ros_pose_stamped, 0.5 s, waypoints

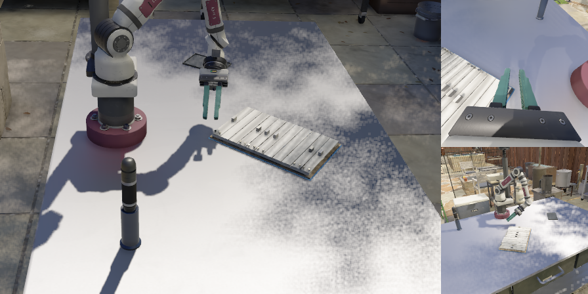R 262 -43 83, -13 -82 -55, -98 20 -6, 19. Camera 69 -1439 925, 13 82 -56, 99 -12 7
pose: {position: {x: 0.2621, y: -0.0428, z: 0.0833}, orientation: {x: 0.547, y: -0.692, z: 0.320, w: 0.347}}
gripper: {position: 0.0192}

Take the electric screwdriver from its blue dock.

pose: {position: {x: 0.2196, y: -0.1157, z: 0.1041}, orientation: {x: 0.315, y: -0.879, z: 0.197, w: 0.299}}
gripper: {position: 0.0261}
